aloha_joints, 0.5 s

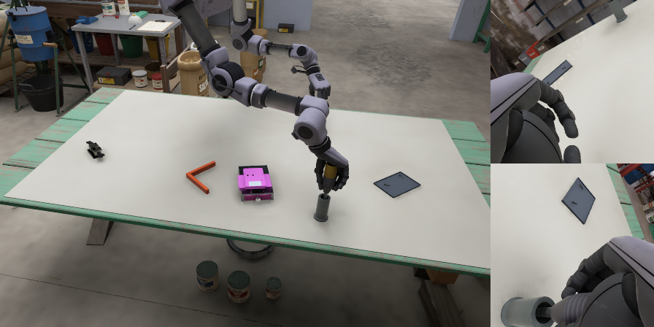R joints 32 4 57 18 -62 -61, 628 -293 136, 9 -29 -95, 65 74 -17, 24, tips 14 26 124, 22 64 125, 5 64 125, -12 59 122, -31 59 109. L joints -11 18 104 49 -56 -45, 418 269 121, 13 -11 -98, -75 63 -17, 0, tips 15 -35 108, 22 -58 109, 5 -43 74, -11 -40 66, -27 -38 59. Torso joints 605. Base. Camera 782 -1186 827, -36 73 -58, 89 45 1
[-0.191, 0.316, 1.823, 0.850, -0.972, -0.777, 0.00, 0.015, -0.035, 0.108, 0.022, -0.058, 0.109, 0.005, -0.043, 0.074, -0.011, -0.040, 0.066, -0.027, -0.038, 0.059, 0.565, 0.072, 0.990, 0.320, -1.086, -1.062, 0.25, 0.014, 0.026, 0.124, 0.022, 0.064, 0.125, 0.005, 0.064, 0.125, -0.012, 0.059, 0.122, -0.031, 0.059, 0.109, 0.605, 0.000, 0.000, 0.000]

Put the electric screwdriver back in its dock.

[-0.190, 0.316, 1.822, 0.850, -0.972, -0.778, 0.00, 0.015, -0.036, 0.108, 0.021, -0.057, 0.109, 0.005, -0.043, 0.073, -0.011, -0.040, 0.066, -0.027, -0.037, 0.059, 0.583, 0.070, 0.881, 0.335, -0.998, -1.098, 0.09, 0.018, 0.064, 0.108, 0.021, 0.046, 0.118, 0.004, 0.049, 0.118, -0.012, 0.059, 0.122, -0.031, 0.059, 0.109, 0.605, 0.000, 0.000, 0.000]
